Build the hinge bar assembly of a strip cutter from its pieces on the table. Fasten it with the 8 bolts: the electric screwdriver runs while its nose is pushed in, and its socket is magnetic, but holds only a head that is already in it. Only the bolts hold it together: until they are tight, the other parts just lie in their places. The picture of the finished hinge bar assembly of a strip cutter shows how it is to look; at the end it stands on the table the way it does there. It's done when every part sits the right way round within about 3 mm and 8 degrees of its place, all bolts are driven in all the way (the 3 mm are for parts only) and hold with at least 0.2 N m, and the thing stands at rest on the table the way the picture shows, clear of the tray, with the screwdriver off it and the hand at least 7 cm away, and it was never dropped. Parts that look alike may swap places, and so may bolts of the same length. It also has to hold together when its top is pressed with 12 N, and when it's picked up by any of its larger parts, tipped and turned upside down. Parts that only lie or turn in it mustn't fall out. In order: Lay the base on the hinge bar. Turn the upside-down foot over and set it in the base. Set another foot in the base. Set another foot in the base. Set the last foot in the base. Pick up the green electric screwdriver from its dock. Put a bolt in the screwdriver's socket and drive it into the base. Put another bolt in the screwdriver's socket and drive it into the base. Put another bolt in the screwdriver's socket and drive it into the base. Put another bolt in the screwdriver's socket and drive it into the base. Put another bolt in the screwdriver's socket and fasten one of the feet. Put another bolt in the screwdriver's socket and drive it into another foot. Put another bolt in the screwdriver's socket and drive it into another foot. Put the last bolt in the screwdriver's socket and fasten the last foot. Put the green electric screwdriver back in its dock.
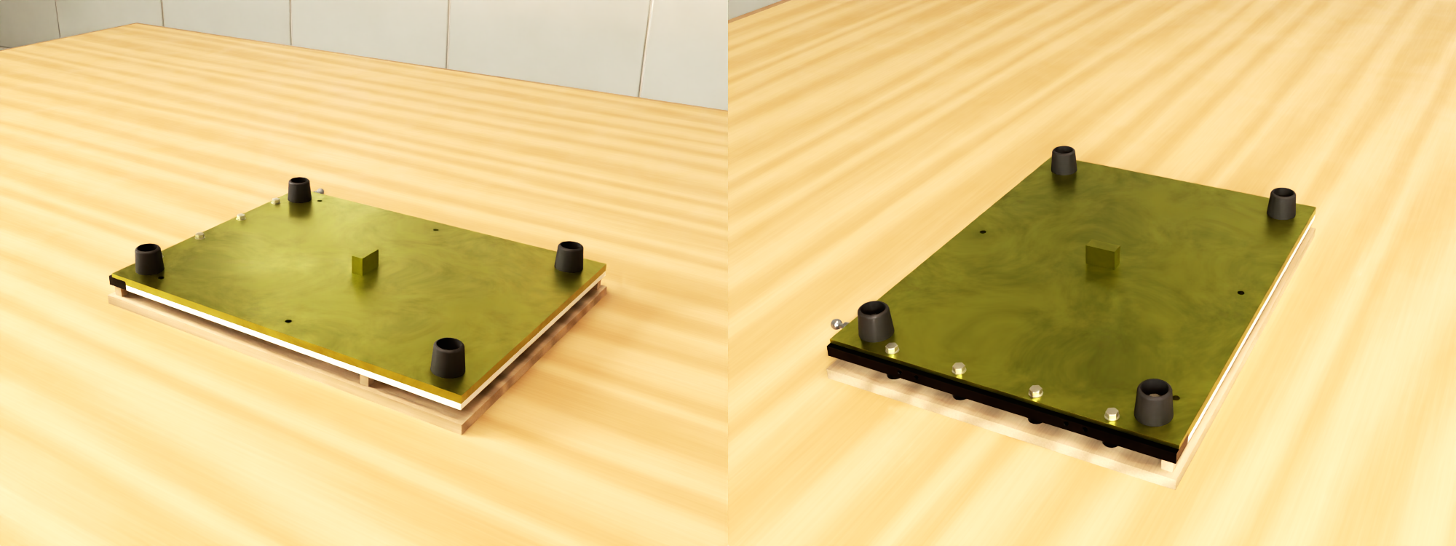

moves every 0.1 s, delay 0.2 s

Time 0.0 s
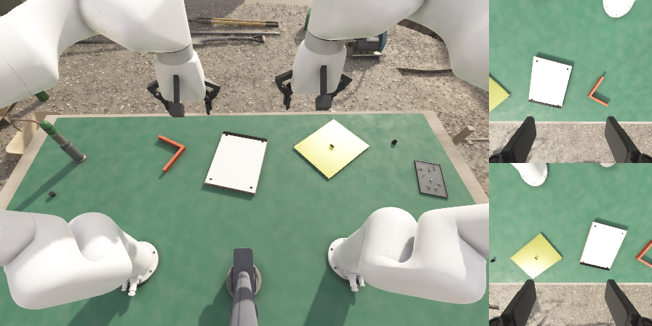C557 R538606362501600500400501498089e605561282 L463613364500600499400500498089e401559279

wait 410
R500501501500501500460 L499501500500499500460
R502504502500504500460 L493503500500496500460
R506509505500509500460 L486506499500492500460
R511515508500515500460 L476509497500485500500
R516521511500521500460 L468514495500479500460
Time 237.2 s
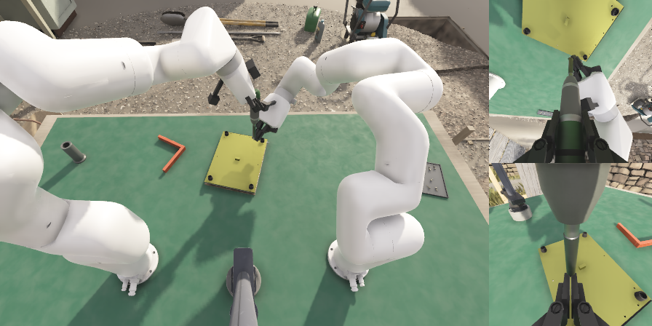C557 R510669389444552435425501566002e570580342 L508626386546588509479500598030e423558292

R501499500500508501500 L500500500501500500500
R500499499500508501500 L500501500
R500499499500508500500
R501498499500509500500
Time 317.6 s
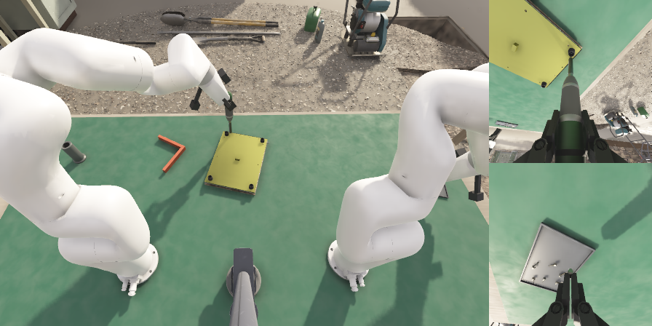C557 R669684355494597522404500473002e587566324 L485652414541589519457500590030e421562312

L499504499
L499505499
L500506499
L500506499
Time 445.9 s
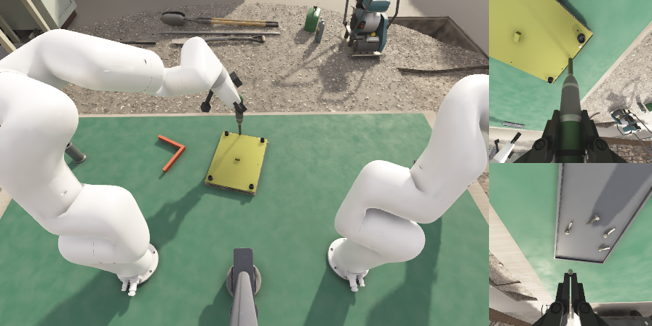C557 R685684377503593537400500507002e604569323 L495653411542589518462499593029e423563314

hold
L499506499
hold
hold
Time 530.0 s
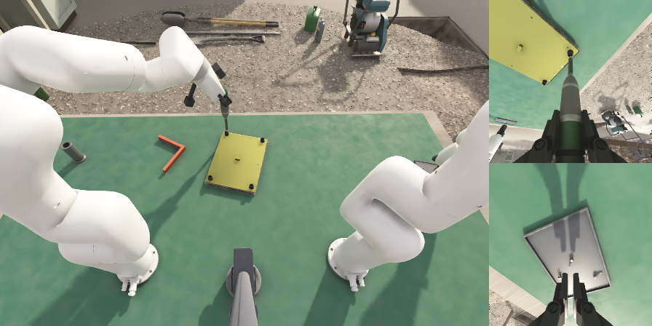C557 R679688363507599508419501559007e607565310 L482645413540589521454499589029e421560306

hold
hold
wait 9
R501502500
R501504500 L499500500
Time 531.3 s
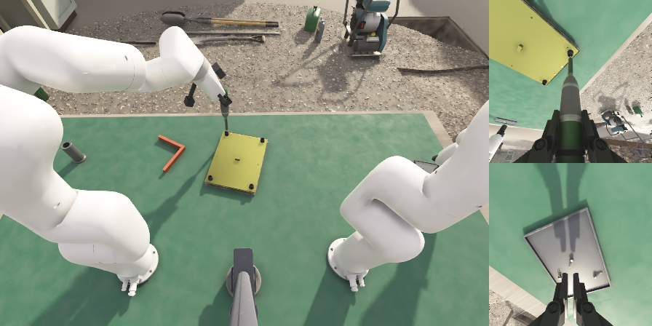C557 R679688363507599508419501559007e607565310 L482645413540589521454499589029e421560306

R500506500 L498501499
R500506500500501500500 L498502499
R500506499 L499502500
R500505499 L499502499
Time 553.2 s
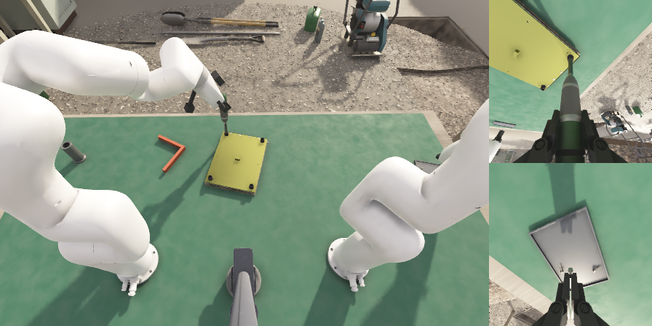C557 R680684363507599508420501560002e606564309 L481652412541589522454499589029e421560307

hold
L500505499
hold
hold
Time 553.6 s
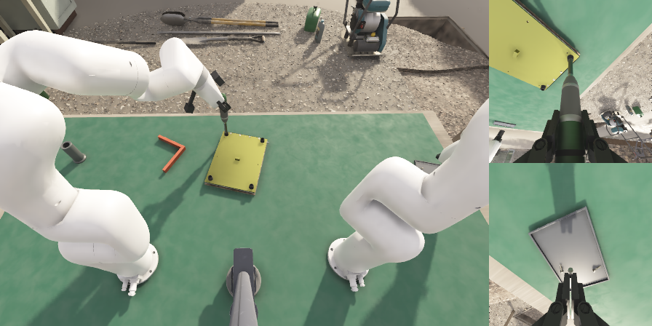C557 R680684363507599508420501560002e606564309 L481652412541588522454499589029e421560307

hold
hold
L499505498
hold
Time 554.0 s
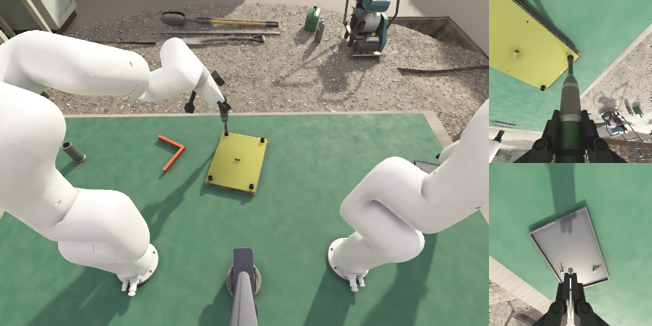C557 R680684363507599508420501560002e606564309 L481652412541589522454499589029e421560308

hold
hold
L500505498
hold
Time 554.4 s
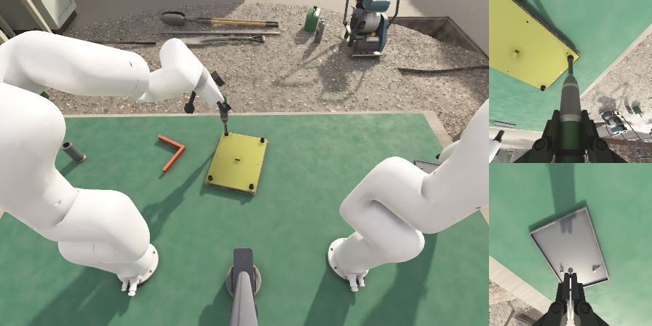C557 R680684363507599508420501560002e606564309 L481652412541588522454499589029e421560307

hold
hold
L499506499
hold
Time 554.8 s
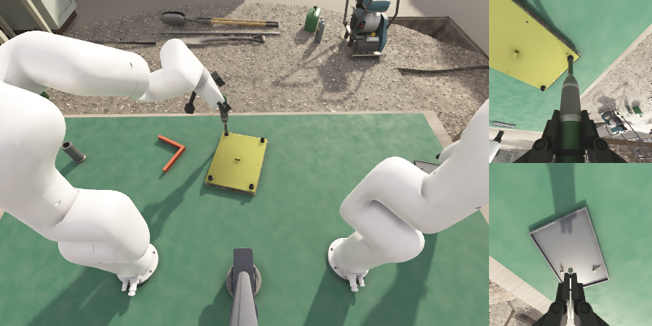C557 R680684363507599508420501560002e606564309 L481652412541588522454499589029e421560307

hold
L500505499
hold
hold
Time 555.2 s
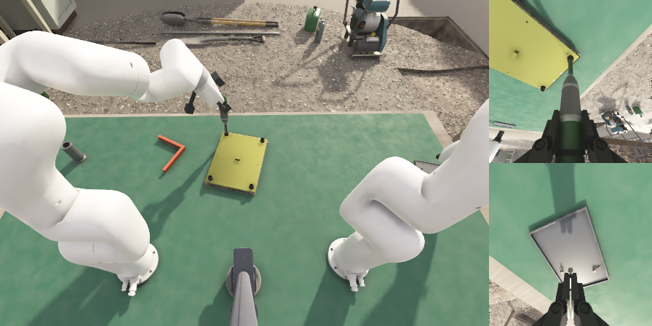C557 R680684363507599508420501560002e606564309 L481652412541588522454499589030e421560308

hold
hold
hold
L500506499
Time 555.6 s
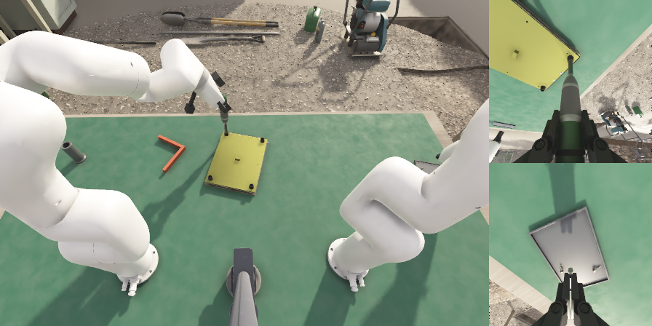C557 R680684363507599508420501560002e606564309 L481652412541589522454499589029e421560308

hold
hold
L500505498
hold
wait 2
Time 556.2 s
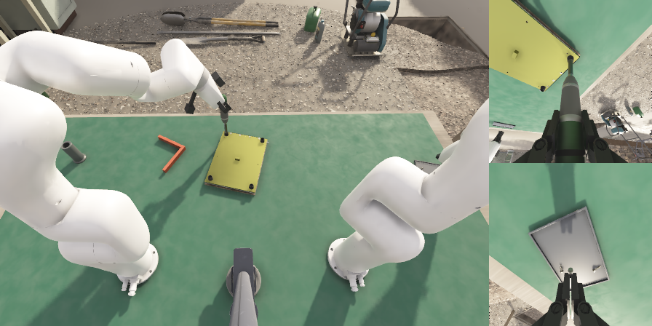C557 R680684363507599508420501560002e606564309 L481653412541589522454499589029e421560308

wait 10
L500504499499499500500
L500503499
L500502499499498500500
L500500500499496500500
L500499500499496500500
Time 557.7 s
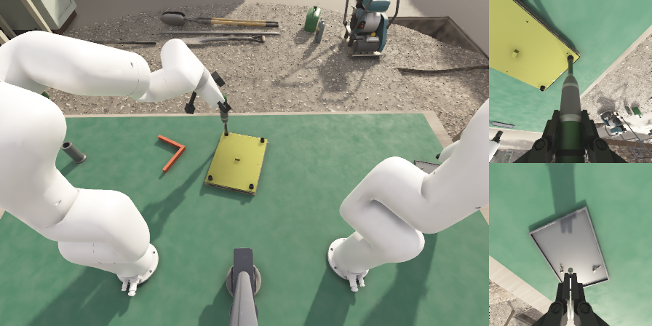C557 R680684363507599508420501560002e606564309 L481652412540589523453499588029e421560307

L500499500
L500497500500499500500
L500494501
L500489501
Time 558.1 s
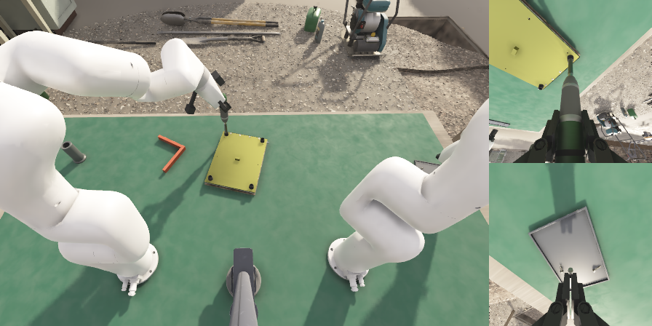C557 R680684363507599508420501560002e606564309 L481652412540589524449499586029e421560307

L500483501
L500485501
L500490500
L500493500
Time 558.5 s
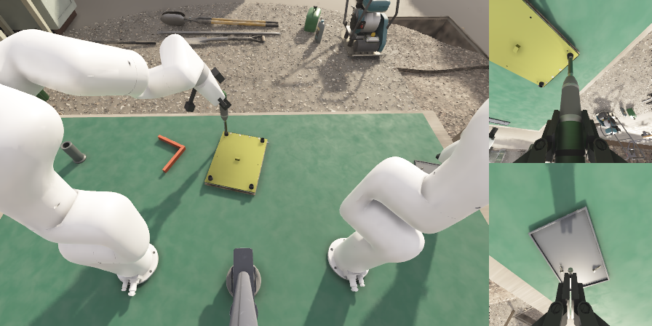C557 R680684363507599508420501560002e606564309 L481647412539589524449499586029e421560305

hold
hold
hold
hold
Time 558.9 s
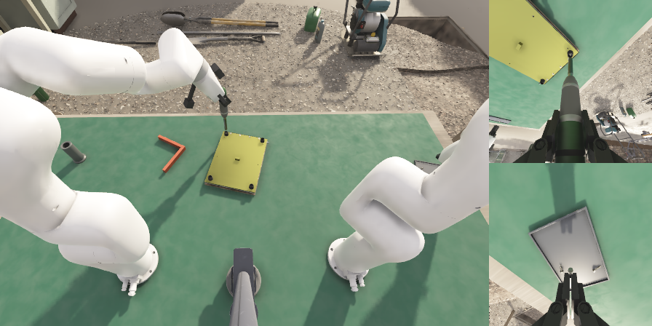C557 R680684363507599508420501560002e606564309 L481645412539589524449499586029e421560304

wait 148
L500498500
R500497500500496500500 L500493500500501500500
R499494500499491500500 L500487499500502500500
R498489501499485500500 L504482496500504501500
R495487501498479499500 L509480491499506501500
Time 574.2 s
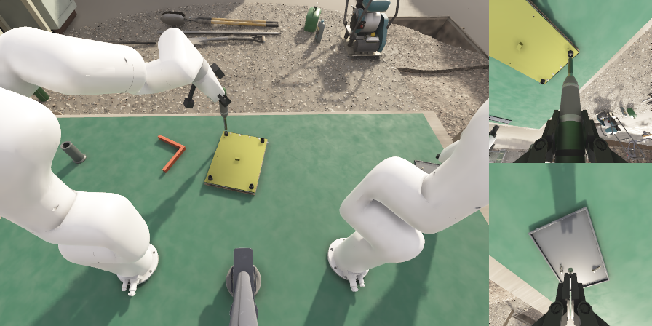C557 R679684363507599508417501556002e605564308 L481644412540589524450499586029e421559303

R490486501497473499500 L517479484500508500500
R484489503497469500500 L522479479500509500500
R481492505498469500500 L528484472499509500500
R478495505498468500500 L529486470500509500500
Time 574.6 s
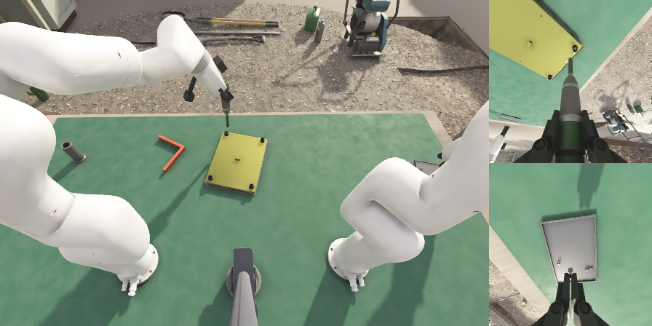C557 R676678363505600507403503524002e602562305 L486635407541589520458499591029e422558299

R476496505497468500500 L530489470500509500500
R476496505498469500500 L530490473500508500500
R476496505498469500500 L528489476500508500500
R476497504498469500500 L522490481500506500500
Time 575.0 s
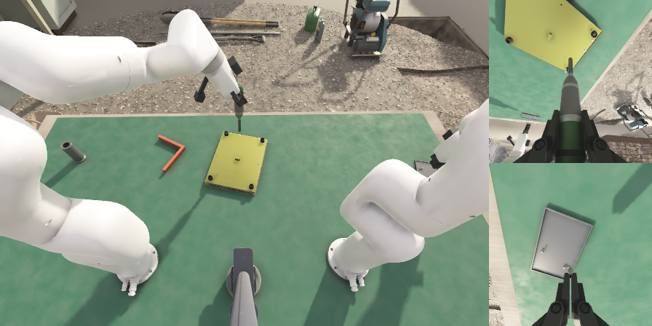C557 R666676366502600505403503476002e597560303 L499630394543589513471500596029e422558294

R475496505499468500500 L516494486500504500500
R476495504499468501500 L511495491500503499500
R477494505499468501500
R478494504499469501500 L501499499
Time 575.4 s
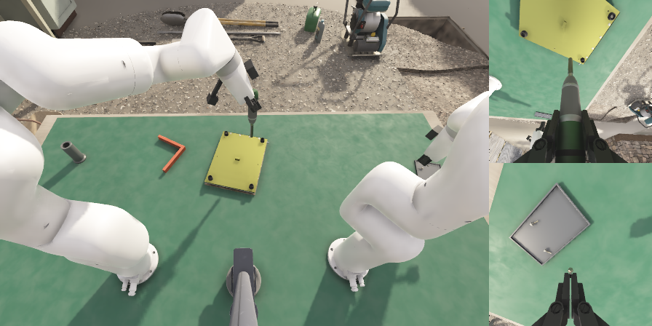C557 R656674367500600504425503434002e592559300 L508627387544589510479499598029e423558293

R478495505499469501500
R477497506499468501500
R478498505499468502500
R479499505500468502500
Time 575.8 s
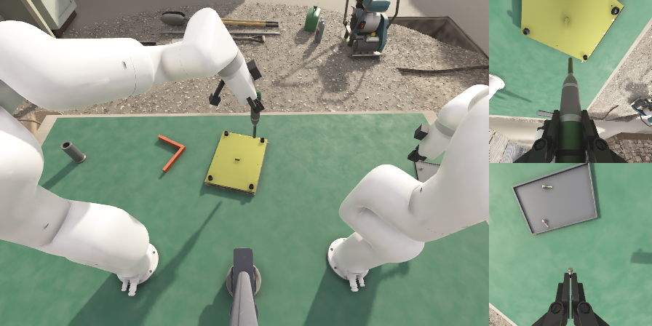C557 R646672370498600502465501406002e588558298 L509627386545589510480500598029e423558293

R479500506501468502500
R480500505501468502500
R480500505500468502500
R479500506500468502500
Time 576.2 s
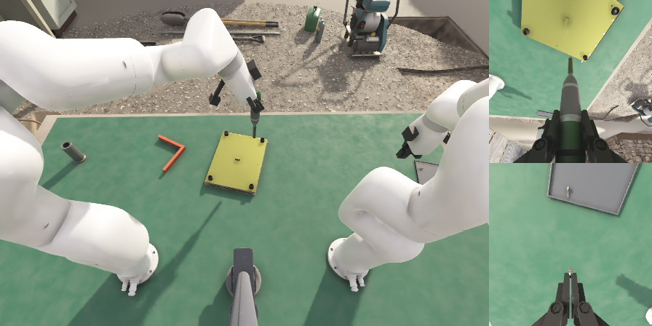C557 R636672372494600500512501401002e586558297 L509627386545589510479500598029e423558293

R479501506501469502500
R480500505502469502500
R480501505501469503500
R480500505501469503500
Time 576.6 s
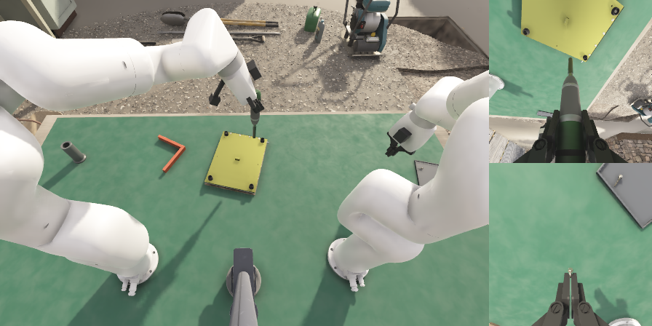C557 R627672374492600498557503418002e584558297 L509627386545589510479500598029e423558293

R480500504502468503500
R482498503502468503500
R481499504502468503500
R480499505503468503500
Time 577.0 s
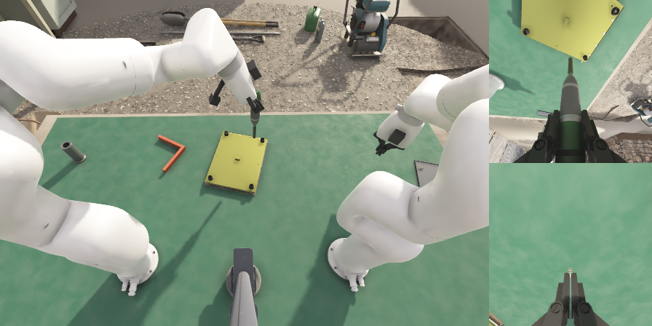C557 R619672376490599496589507454002e583557297 L509627386545589510479500598029e423558293

R479499504503468503500
R481499503502469503500
R480500503502469504500
R478500505503468504500
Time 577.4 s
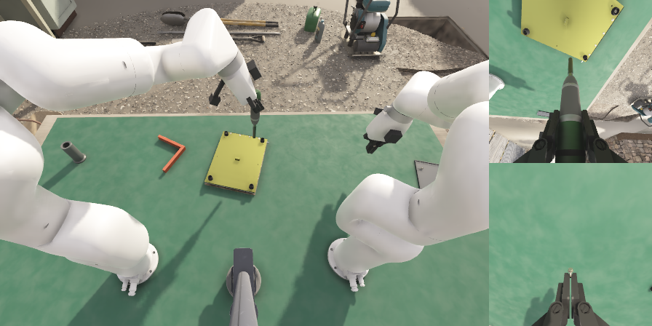C557 R610671378488599494599512501002e582557296 L509627386545589510479500598029e423558293

R479500505503469504500
R479500505503469504500
R479500505504469505500
R478500505504469505500
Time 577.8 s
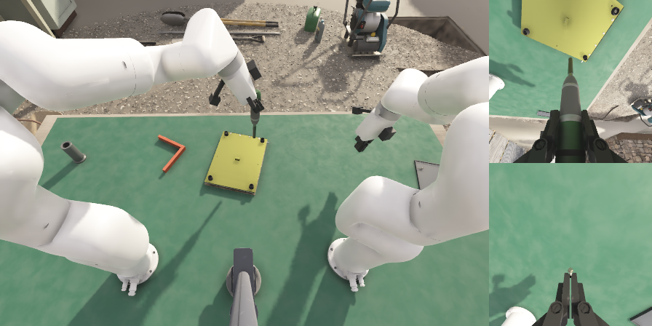C557 R601671380486599492587517547002e582557297 L509627386545589510479500598029e423558293

R479500505504468504500
R480500505504468504500
R481501505504469505500
R479501504504469505500
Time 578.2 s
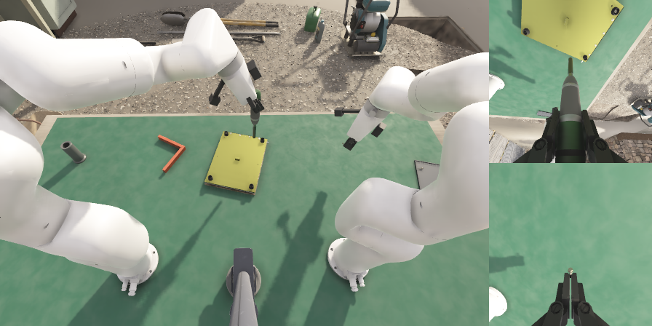C557 R592671382484598490553517583002e581558298 L509627386545589510479500598029e423558293

R478501504505469505500
R479500505505469505500
R480501505505469506500
R478500505505469506500
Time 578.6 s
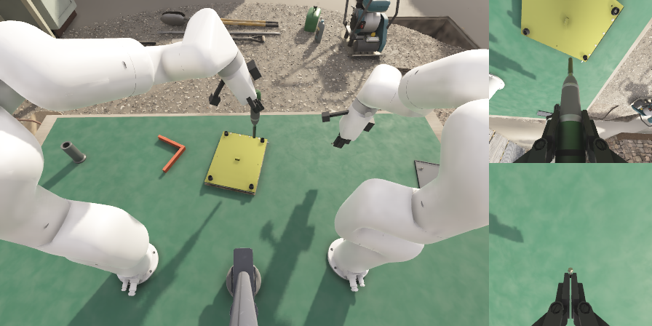C557 R583672384482598488509513599002e581558300 L509627386545589510479500598029e423558293

R478500504504471507500
R476500504503474509500
R471501506499480514500
R464503508495486518500e514508531
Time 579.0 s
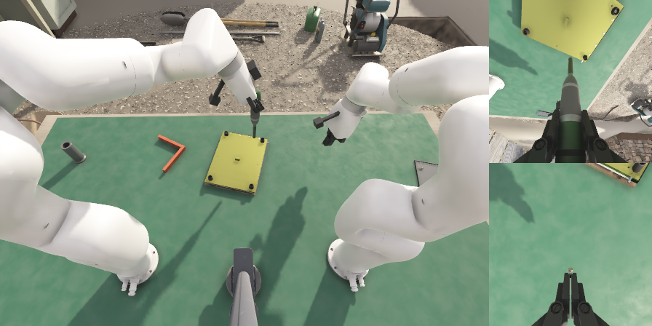C557 R573672386478596486463505593002e582558304 L509627386545589510479500598029e423558293

R456503509490492522500
R451504510486497526500
R448504511483500528500
R449504510482501528500
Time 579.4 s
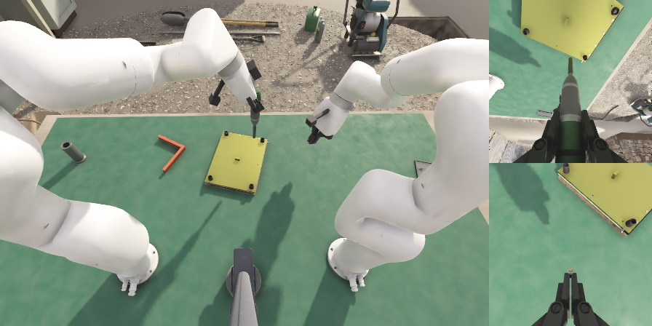C557 R556673389456585471446500584002e589564320 L509627386545589510479500598029e423558293

R450503511482501528500
R453503508483500526500
R457503504486501522500
R461503499489501517500
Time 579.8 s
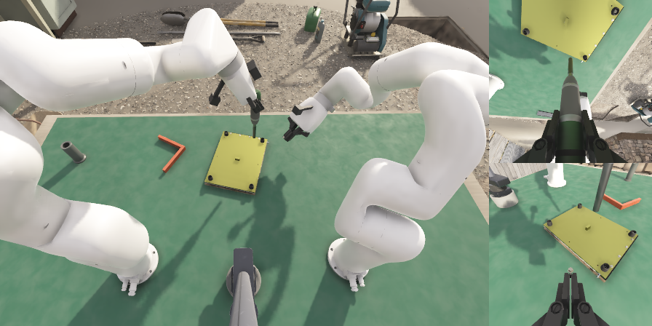C557 R534675394428551453445500584002e597581341 L509627386545589510479500598029e423558292

R467501493493501511500
R471500489496500506500
R475500487
R481501488
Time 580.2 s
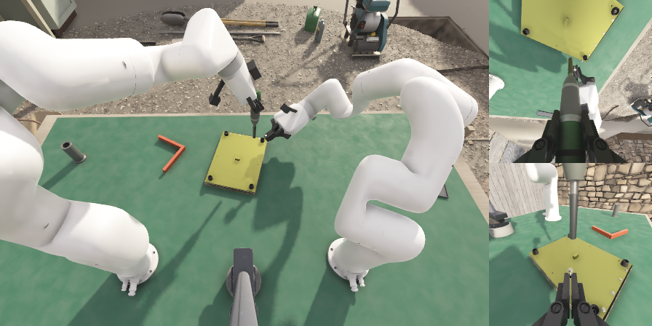C557 R518675392419527448446500584002e598590349 L509627386545589510479500598029e423558293

R487500491500501500500
R493500494
R497500498
hold
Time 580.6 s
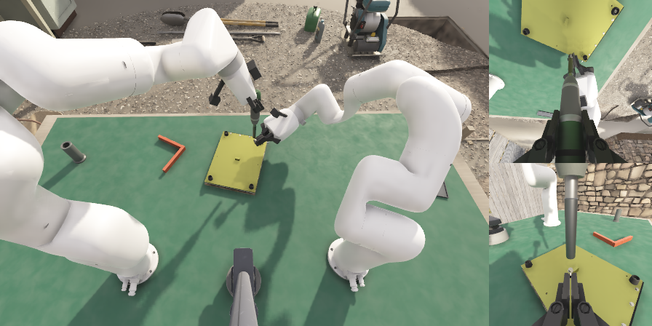C557 R511675388419526448446500584002e596588348 L509627386545589510479500598029e423558293

hold
hold
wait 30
R500499500500499500500
R500497500
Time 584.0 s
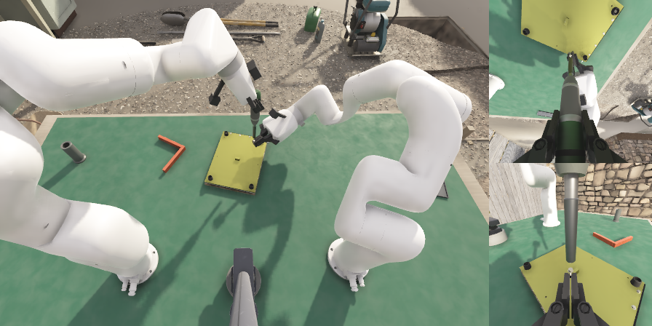C557 R510675388419526448446500584002e596588348 L509627386545589510479500598029e423558293

R500494501500498500500
R500492501
R500492500500498500500
R500494500
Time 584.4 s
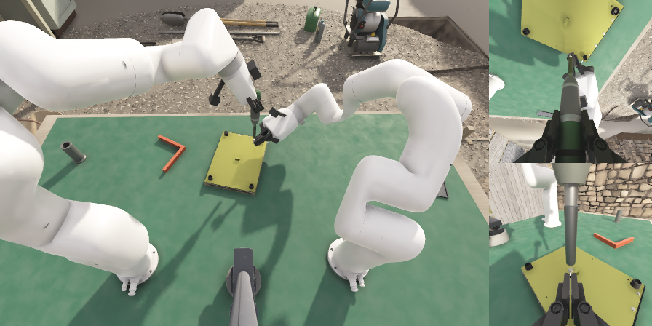C557 R511673388420526446444500583002e596588348 L509627386545589510480500598029e423558293

R501496500
R501497499
R501498499
R500498500
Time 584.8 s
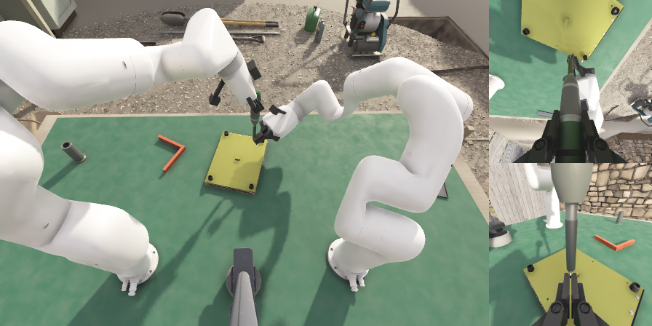C557 R511671388420526445443500582002e596587347 L509627386545589510479500598029e423558293

R500498500500501500500
R500499500500503500500
R500499500500506500500
R500499500500508500500
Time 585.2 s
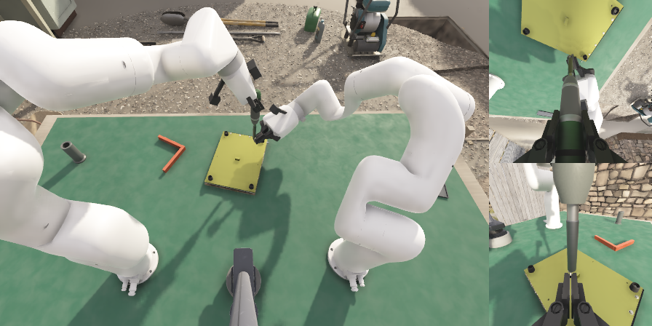C557 R511671387419526447445500584002e596586346 L509626386545589510479500598029e423558293

R500499500500509500500
R500499500500508501500
R500499500500508501500
R501500499500509500500
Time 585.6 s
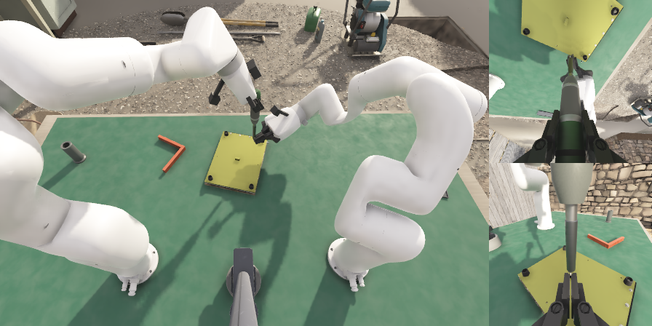C557 R511671387414526457455500589002e597582342 L508627386545589510479500598029e423558293

R500500499500509500500
R500500499500508500500
R501500498500506500500
R501500499500505500500
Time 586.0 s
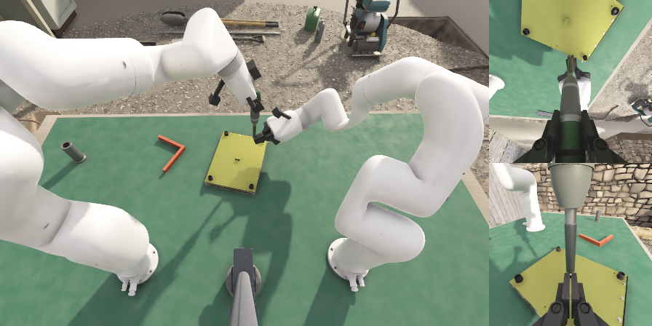C557 R511671387409526468467500594002e598578338 L508627386545589509480500598029e423558293

hold
hold
hold
hold
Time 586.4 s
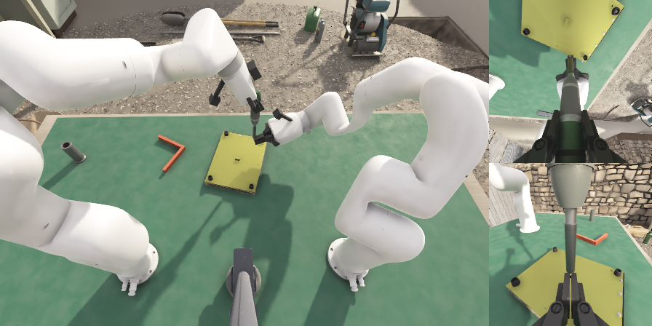C557 R511671387408526472471500596002e598577337 L509627386545589510480500598029e423558293

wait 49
R500501500500500500514
R500501500500500500504
hold
hold
hold
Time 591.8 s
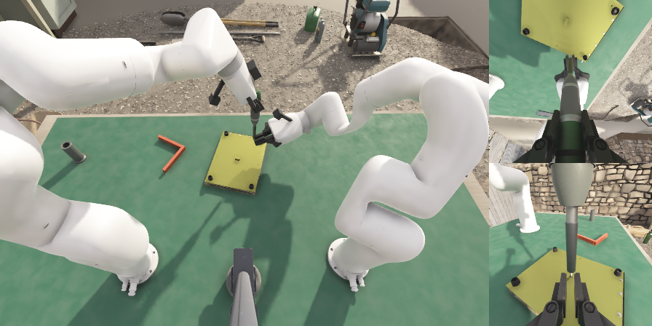C557 R511671387407526472471500596020e598577337 L509627386545589510479500598029e423558293

hold
hold
hold
hold
R502501501
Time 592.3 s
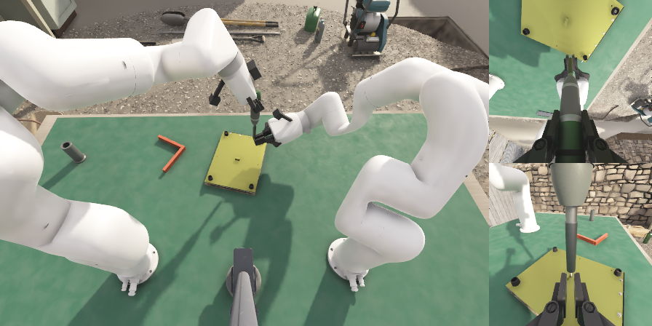C557 R511671387408526472471500596010e598577337 L509627386545589510479500598029e423558293

R505502502
R512501504498501499500
R519500506496502497500
R529498508494503493500
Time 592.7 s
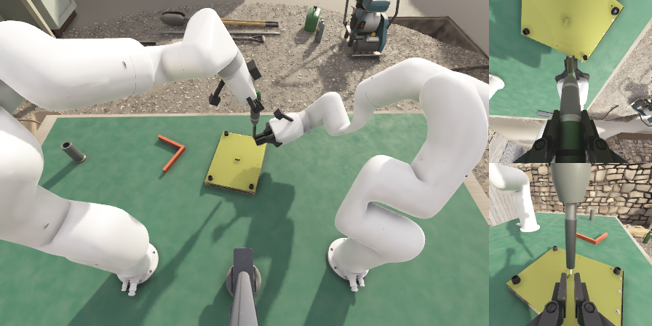C557 R513671387408526472472502596010e598577337 L509627386545589510479500598029e423558293

R538496508490503490503
R545494507487505487503
R549495504484506484503
R550497499484507483503
